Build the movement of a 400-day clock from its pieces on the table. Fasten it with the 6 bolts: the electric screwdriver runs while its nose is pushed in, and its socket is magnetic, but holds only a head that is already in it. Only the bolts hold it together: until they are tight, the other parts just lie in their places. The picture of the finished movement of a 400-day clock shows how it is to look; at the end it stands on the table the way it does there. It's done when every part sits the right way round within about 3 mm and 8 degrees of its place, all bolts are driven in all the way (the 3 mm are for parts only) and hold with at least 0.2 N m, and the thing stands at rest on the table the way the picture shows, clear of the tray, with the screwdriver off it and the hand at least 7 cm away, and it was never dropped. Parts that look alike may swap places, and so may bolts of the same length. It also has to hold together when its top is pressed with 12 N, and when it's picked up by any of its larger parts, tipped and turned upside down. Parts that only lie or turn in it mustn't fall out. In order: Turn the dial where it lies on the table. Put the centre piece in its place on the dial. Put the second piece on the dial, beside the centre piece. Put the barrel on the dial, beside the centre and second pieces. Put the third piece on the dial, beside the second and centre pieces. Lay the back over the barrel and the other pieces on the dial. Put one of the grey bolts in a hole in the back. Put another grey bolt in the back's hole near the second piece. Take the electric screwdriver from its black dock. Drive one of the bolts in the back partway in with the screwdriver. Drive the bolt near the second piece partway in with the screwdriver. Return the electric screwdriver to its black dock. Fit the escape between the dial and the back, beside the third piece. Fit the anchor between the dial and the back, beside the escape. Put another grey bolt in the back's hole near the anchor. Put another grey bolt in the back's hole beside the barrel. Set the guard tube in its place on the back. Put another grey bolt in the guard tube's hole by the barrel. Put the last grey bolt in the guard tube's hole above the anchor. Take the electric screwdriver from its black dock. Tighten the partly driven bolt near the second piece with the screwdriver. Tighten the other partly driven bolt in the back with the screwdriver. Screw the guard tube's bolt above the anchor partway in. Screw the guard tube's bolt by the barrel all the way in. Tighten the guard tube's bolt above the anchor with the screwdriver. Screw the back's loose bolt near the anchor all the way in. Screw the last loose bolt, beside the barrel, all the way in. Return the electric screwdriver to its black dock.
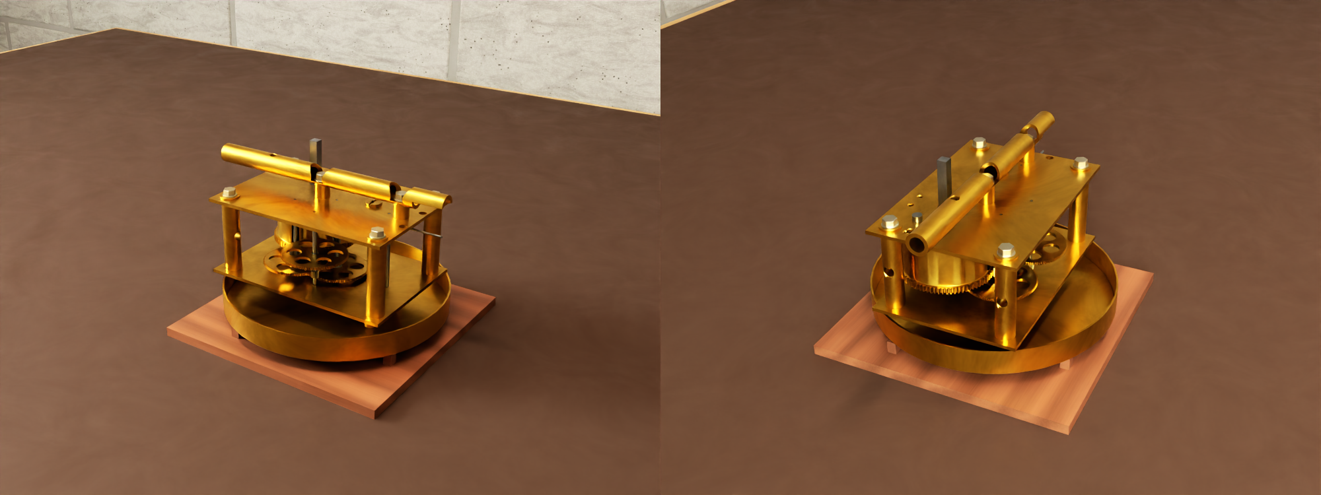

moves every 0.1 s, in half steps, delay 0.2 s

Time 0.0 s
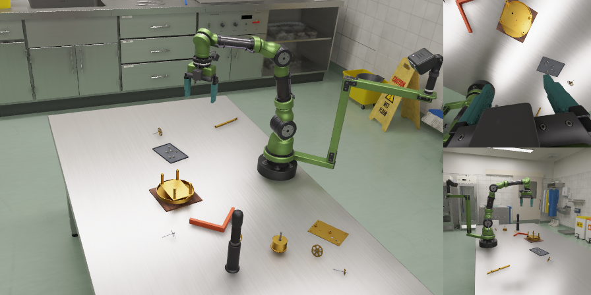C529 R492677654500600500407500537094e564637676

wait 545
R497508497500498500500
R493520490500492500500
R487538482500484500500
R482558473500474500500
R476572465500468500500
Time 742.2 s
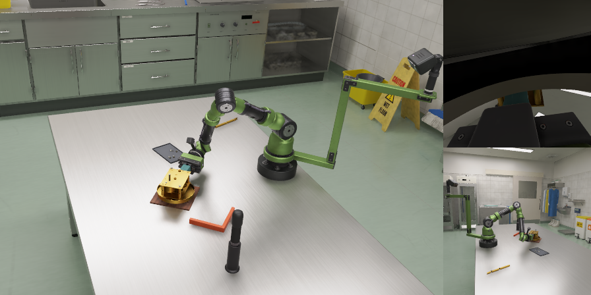C529 R474754633461515409592500460001e515676653

hold
hold
hold
hold
hold
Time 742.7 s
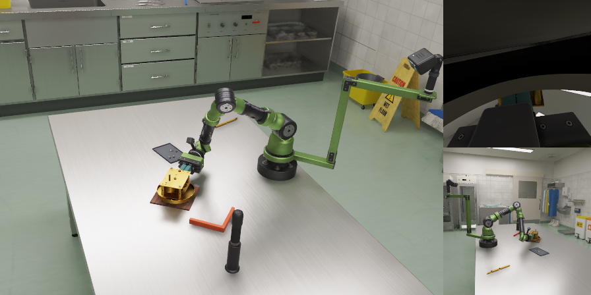C529 R474754633461515409592500460007e515677653

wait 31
R503500508
R510498518e497500508
R513496527
R514496534
R517486542501496501500
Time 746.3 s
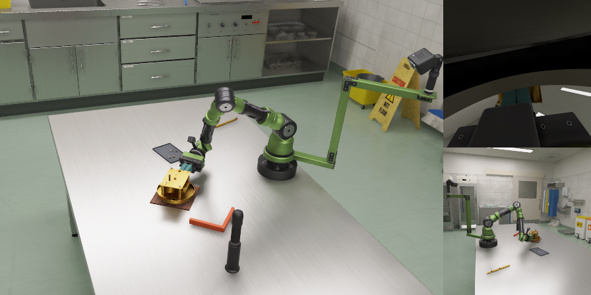C529 R476754635461515409592500460007e514676654

R522472548507492504500
R520454540516484513500
R513440524524472521500
R508442517530464524500
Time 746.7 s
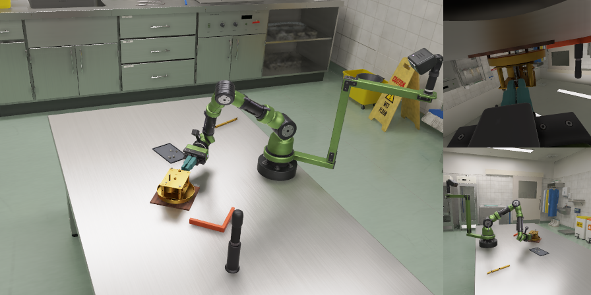C529 R480749645464518408593504464007e514672662

R506452517534462526500
R501464521534462528500
R500472525534462528507
R497480534534462528500
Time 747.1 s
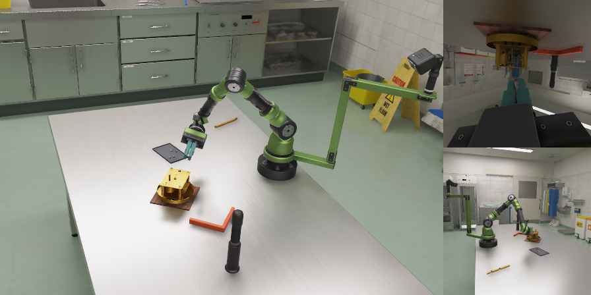C529 R482738649484534408596527493007e524660664

R496484541532462527500
R494490548534462526500
R493494552534462526500
R486500557535462527500
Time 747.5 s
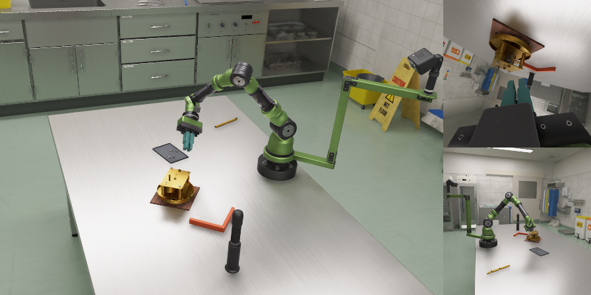C529 R481733657500555417585543529013e529655666

R480506559535462527500e494504500
R474512562535460524500
R473514564537460523500
R469518568537460523500
